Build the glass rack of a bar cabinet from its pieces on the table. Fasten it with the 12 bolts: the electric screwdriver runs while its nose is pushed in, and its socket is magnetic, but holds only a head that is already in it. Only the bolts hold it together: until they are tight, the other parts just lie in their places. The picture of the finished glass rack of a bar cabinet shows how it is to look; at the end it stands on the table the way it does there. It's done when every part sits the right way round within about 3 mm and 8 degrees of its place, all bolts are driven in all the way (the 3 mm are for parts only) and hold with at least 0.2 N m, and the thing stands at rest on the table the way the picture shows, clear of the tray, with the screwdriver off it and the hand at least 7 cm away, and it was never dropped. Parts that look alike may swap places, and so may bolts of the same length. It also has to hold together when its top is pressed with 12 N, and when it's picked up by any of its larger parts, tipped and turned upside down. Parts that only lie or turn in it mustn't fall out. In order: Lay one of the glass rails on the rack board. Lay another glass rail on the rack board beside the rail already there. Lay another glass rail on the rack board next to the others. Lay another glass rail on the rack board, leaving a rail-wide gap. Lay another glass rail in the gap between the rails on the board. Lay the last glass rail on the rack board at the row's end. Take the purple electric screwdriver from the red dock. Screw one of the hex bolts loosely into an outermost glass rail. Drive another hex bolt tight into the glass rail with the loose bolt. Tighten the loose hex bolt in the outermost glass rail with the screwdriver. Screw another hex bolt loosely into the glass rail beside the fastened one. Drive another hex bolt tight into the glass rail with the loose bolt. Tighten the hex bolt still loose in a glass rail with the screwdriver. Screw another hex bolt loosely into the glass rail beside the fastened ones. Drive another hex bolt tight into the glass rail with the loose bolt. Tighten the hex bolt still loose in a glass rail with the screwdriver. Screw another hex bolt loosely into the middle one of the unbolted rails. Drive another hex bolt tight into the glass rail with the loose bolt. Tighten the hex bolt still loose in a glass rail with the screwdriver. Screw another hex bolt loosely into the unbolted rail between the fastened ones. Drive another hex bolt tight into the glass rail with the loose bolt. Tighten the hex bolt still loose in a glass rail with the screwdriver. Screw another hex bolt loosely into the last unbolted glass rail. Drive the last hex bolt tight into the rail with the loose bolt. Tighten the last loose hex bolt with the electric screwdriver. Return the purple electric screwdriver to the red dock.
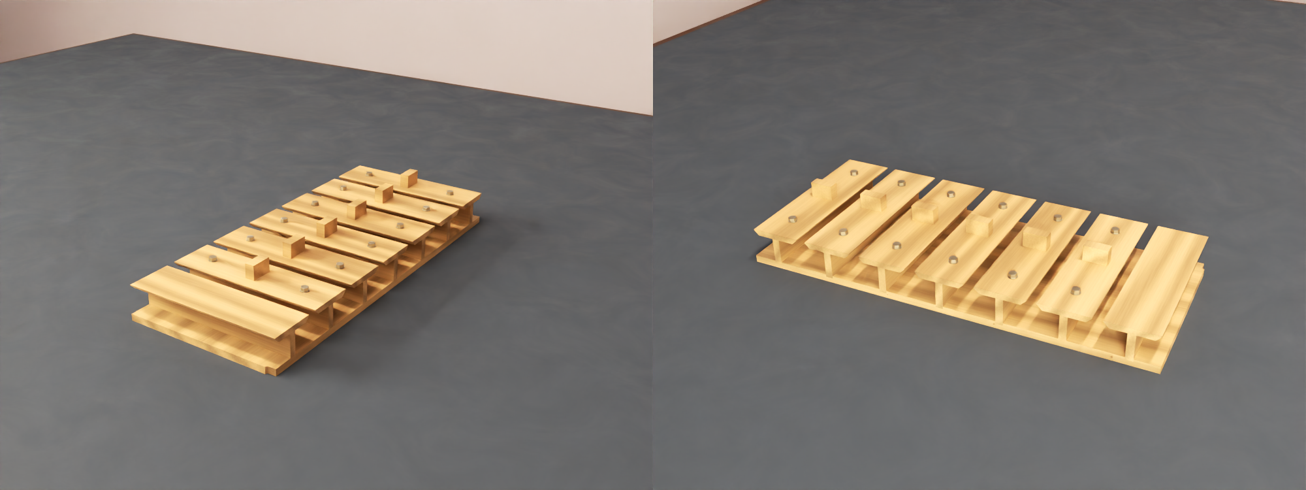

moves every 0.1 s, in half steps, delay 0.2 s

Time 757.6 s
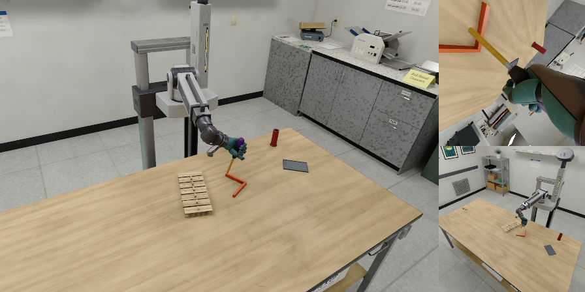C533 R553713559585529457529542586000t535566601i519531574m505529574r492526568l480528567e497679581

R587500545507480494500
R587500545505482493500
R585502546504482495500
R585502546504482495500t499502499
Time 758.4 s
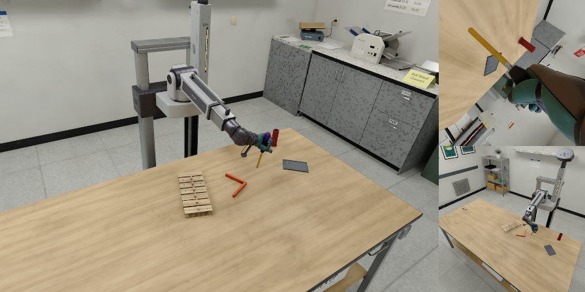C533 R592713581596523483508534594000t535565601i519531573m505529574r492526568l480528567e530684584

R586500544504484495500i501499495
R587500545507484494500
R587498545507484494500
R587498545506484496500
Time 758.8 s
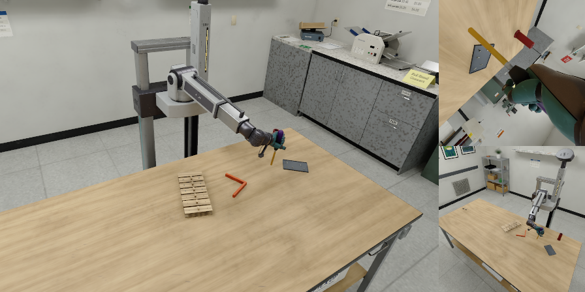C533 R612714592598520496497530595000t536565601i519531573m505529574r492526568l480528567e549687586

R587498545506486496500
R586500544504486495500
R586500544504486495500r499500494
R586500544506488496500
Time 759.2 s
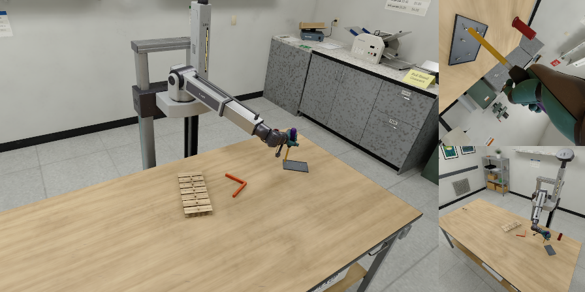C533 R631713604598516509487526596000t536565601i519531574m505529574r492526568l480528567e569690589

R585504546506488496500
R571520538506490496500
R554542527503492497500
R532550516
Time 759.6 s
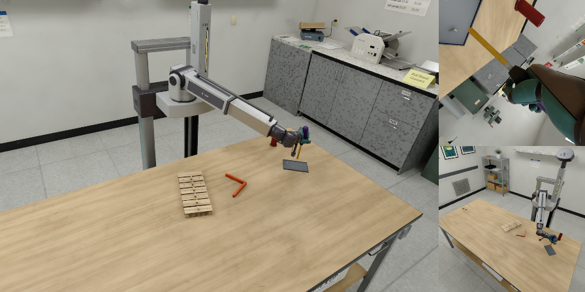C533 R650715615597512519479523595000t536565601i519531574m505529574r491526568l480528567e588694593

R513546505503498499500
R502530501t499503499r500500495
R499512497499500502500
hold
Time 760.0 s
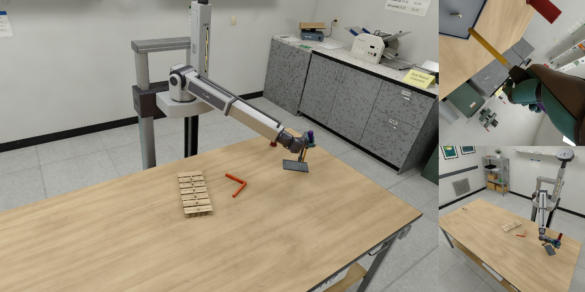C533 R656725618597510522476521595000t536565601i519531574m505529574r491526568l480528567e594704594

hold
Ri501500495
hold
hold
hold
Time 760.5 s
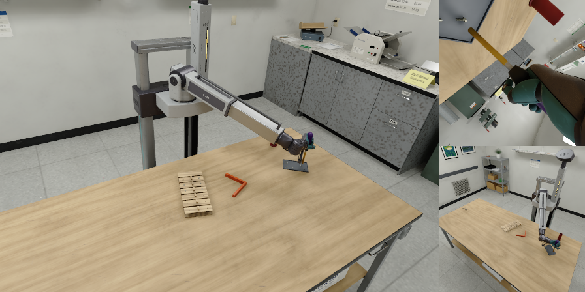C533 R656725618597511522476522595000t536566601i519532573m505529574r492526568l480528567e594704594

Rr500500495
Ri501499495
hold
Rt498502498
hold
Ri501498495
hold
Rt498501500
hold
hold
Rr501500495
R498498499
hold
hold
hold
Rr499499495
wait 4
Rt499502500
Rr500500495
Ri501499495
hold
hold
R499502497t498503498
R498506495
R496510494
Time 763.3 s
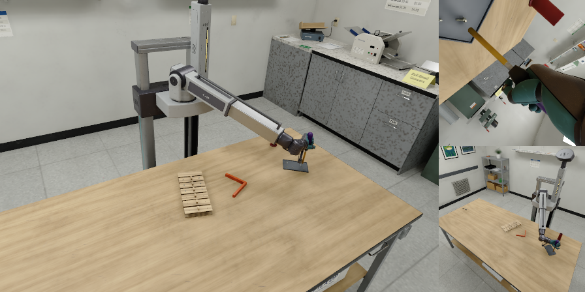C533 R656726618597511522476522595000t536565602i519531574m505529574r492526568l480528567e594704594

R495510496r500501495
R493506497t498503498
R487502495
R483498493
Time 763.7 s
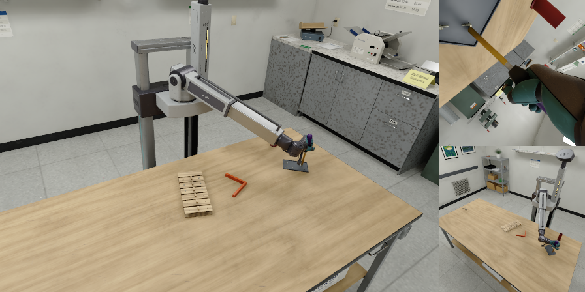C533 R655728617597511522476522595000t536565602i519531574m505529574r492526568l480528567e593706593

R483498493
R484498491
R488498488
R489498489i500500495
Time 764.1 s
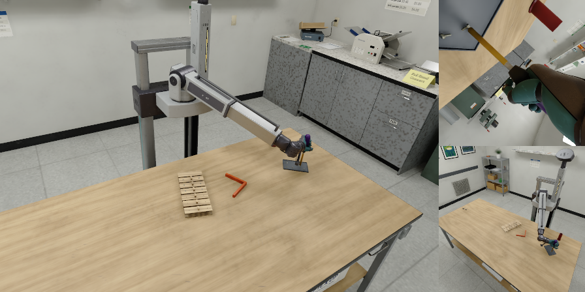C533 R652728616597511522476522595000t536565601i519531574m505529574r492526568l480528567e590706592

R493496491
R496490494
R499480497
R500480500i501499495l503501486
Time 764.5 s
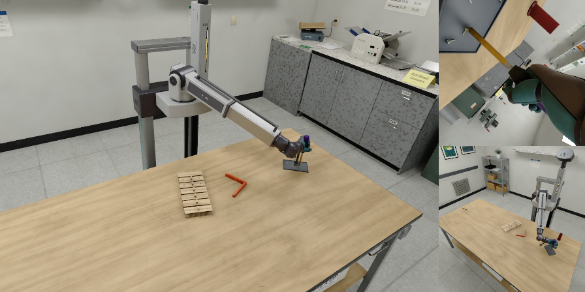C533 R651727614597511522476522595000t536566601i519532573m505529574r492526568l480528567e589705591

hold
hold
Rt498502499r500500494l502501486
hold
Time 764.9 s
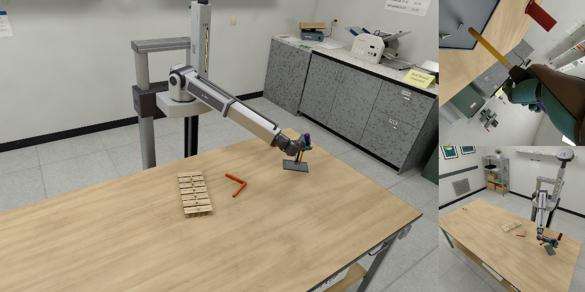C533 R651725614597511522476522595000t536566601i519531573m505529574r491526568l480528567e589703591

hold
hold
hold
Ri501498495
Rr499500495
Rt498502500
hold
hold
hold
hold
Rt498502498
Rr500500495
hold
Rl502501487
hold
Ri501499495
Rt499502499
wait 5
Rr501499495
hold
hold
hold
hold
Rr500500495
hold
hold
Rr499500495
Rt498503500
hold
hold
Rr500501495l501501486
Rt498503498
Ri501500495
Rt498503497l502501486
hold
hold
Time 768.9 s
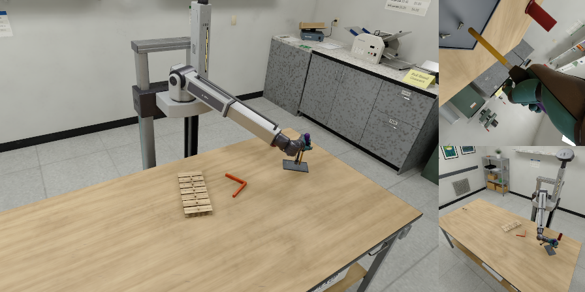C533 R651725614597511522476522595000t536565601i519532573m505529574r492526568l480528567e589703591

Ri501499495
hold
hold
hold
hold
Rt498501500
Ri501498495
Rl502501485
hold
hold
Rr500500494
hold
hold
hold
hold
Rl503501485
Rt499502500
hold
hold
Rl502500485
Rt498503498r499500495
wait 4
Rt498503498r500500495
hold
Rl502501486
R494496500494498498500i500499495
R484492502487494495500
R472494504478486491500
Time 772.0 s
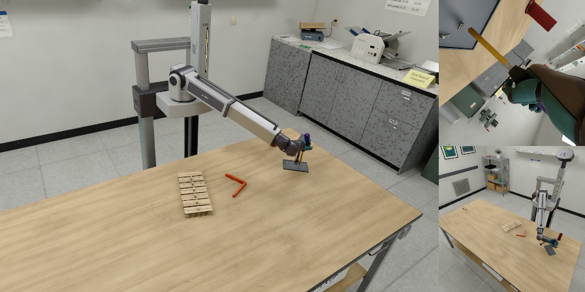C533 R650725614597510522476523594000t536565601i519531573m505529574r491526568l480528567e588703591

R462502508469480485500
R458510508465476481500
R455512509463472480500r501500495
R455510509463470480500
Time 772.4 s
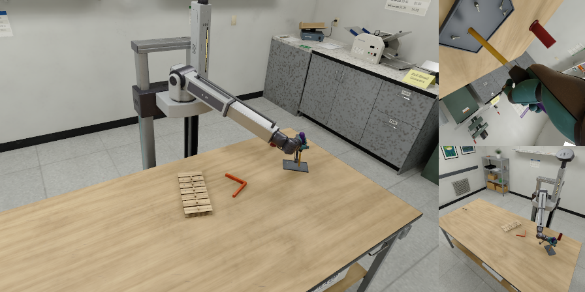C533 R643725616594505534468546583000t536566601i519531573m505529574r491526568l480528567e584700592

R453510509463468480500i501499496
R454512507465466481500
R456512508466466482500
R457510510469464481500t498502499
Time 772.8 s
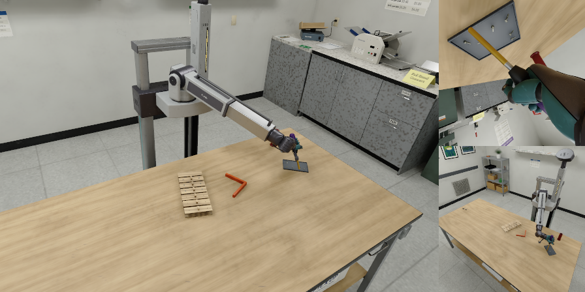C533 R632728619584502554461572558000t536566601i519531574m505529574r492526568l480528567e579698592

R455508509471462481500r500499495
R455508509471460481500
R457510510473458482500r499500495
R459510511475458483500l503501486
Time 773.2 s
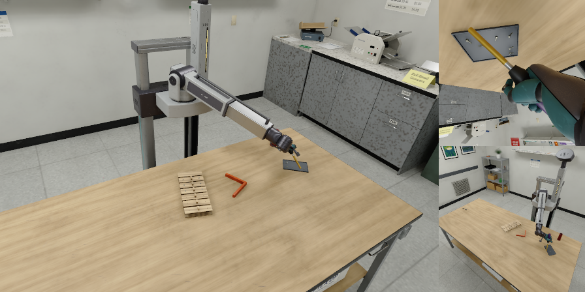C533 R622731622566504575462588528000t536566601i519531574m505529574r492526568l480528567e577696593

R457508510476456484500
R457512510478456485500
R459520511482454486500l502501486
R463534511486460488500
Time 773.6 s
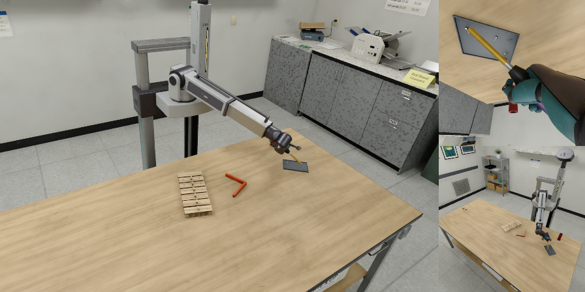C533 R611734625539512591470596501000t536566601i519531574m505529574r491526568l480528567e576695595

R473548508489468491500
R483550504492480494500
R493542501496492498500t498501499
R496526498
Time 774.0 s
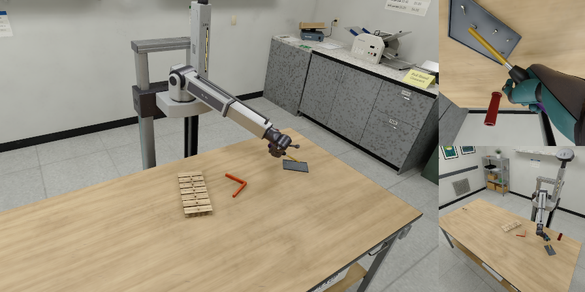C533 R604744628518517597480597487000t536566601i519531574m505529574r491526568l480528567e577701597

R499512497
Ri502499496
hold
R498496499498498499500
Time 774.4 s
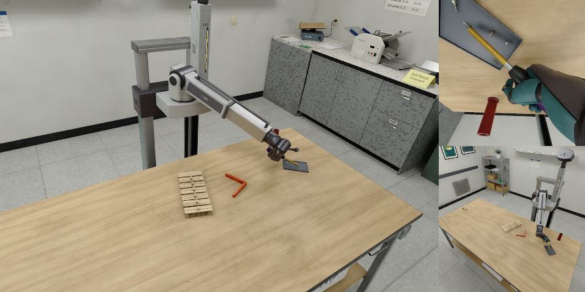C533 R604748628517517597480597487000t536565601i519531574m505529574r491526568l480528567e578704597

Rt499501500r500500495
R498498499498500499500
Rt499500501
Ri501500495
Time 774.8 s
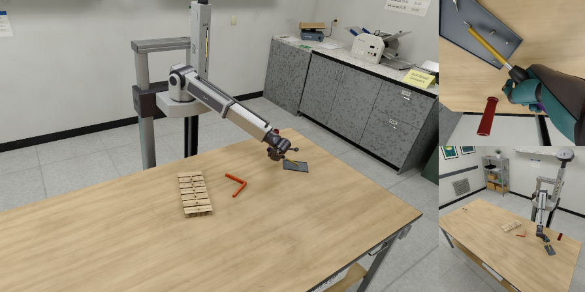C533 R604747628516518597480597486000t536565601i520531574m505529574r491526568l480528567e577704597

hold
hold
Ri500499495
Rr501501496
hold
Rt498502499
Rt497502499
Rr500500495
Rt497502499
Rt497502499r499500495
hold
hold
Rt497502499
hold
Ri501499496
hold
Rt498503499
hold
hold
Ri502499495
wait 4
Rr500500495
hold
hold
Rt497503498
hold
hold
Ri502498495
Rr501499495
hold
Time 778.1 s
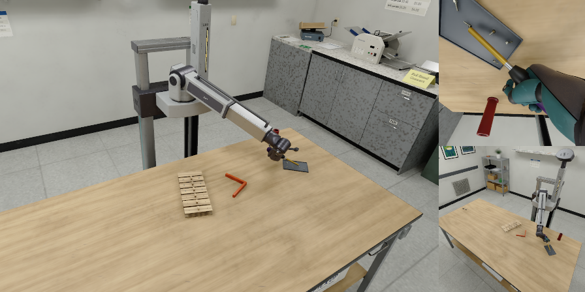C533 R604747628516518597480597486000t535565602i519531574m505529574r492526568l480528567e577704597

Rt498501500
Rt499501500r500500495
hold
Rt499501500
Ri501499495
Rl501501486
hold
hold
Rr499500495l502501486
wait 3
Rr500501496
Ri500499495
hold
Rl503501486
hold
hold
Rr500500495l502501486
Rt498502499
R501502498
R501508498t497502498
R503510497i501500495
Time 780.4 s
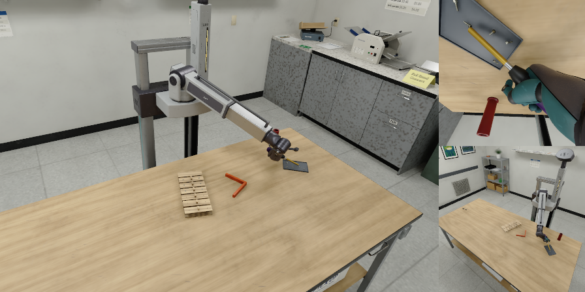C533 R604748628516518597480597486000t536564602i519531574m505529574r492526568l480528567e578704597

R503510497t497502498
R505506498
R505500498
R505498498t498502500
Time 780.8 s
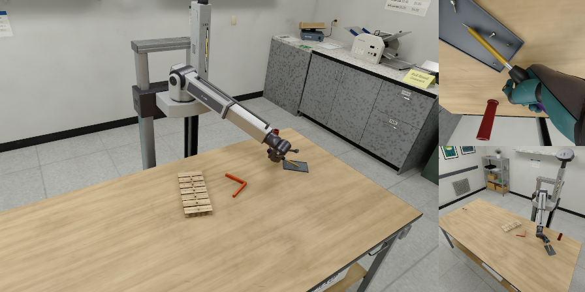C533 R605750628516517597480597486000t535565601i519532573m505529574r492526568l480528567e579706597

R508498497
R510498496i502499495
R514498497
R517498496
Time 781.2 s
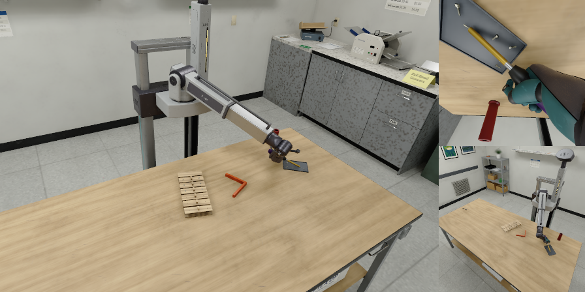C533 R607750627516518597480597486000t535565602i519532573m505529574r492526568l480528567e580706596

R519498495
R519498497
R517498496
R512498496t497502500
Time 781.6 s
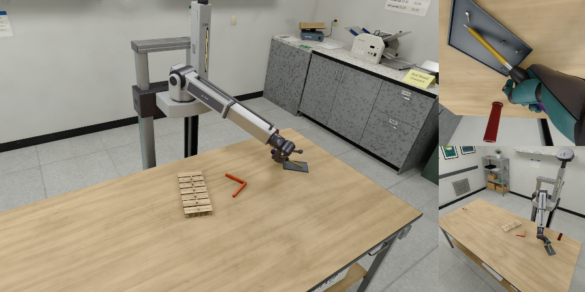C533 R611750627516518597480597486000t535565602i519532574m505529574r492526568l480528567e585706596

R510498496
R508498497
Rt498502499i501498495
hold
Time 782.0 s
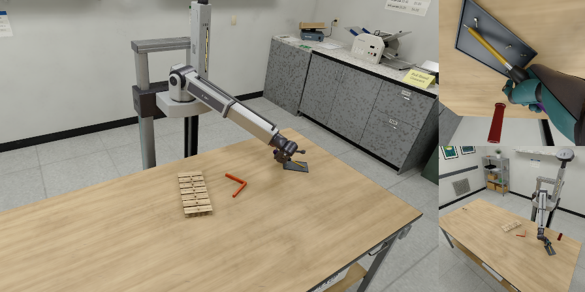C533 R614750626516518597480597486000t535565603i519532574m505529574r492526568l480528567e587706595

hold
Rt499501499
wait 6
Rl501501486
Rr500499495
R498498499
Ri501499494l502501486
hold
hold
hold
Rl502501486
Rr500500495
hold
Rl503501486
hold
Ri501500495
hold
Rr500501495l502501486
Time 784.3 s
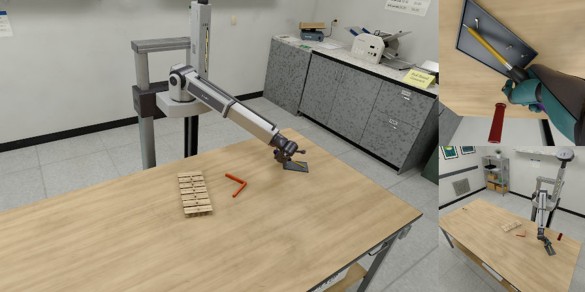C533 R614750626516518597480597486000t536564602i519532573m505529574r492526568l480528567e587706595

hold
hold
Rt498502499
hold
Ri501499495
hold
Rt497502499
hold
Rt497503499
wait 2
Rr500500496
R499500497
R499502497
Rt497503498
R501500498l501500486
R503500499
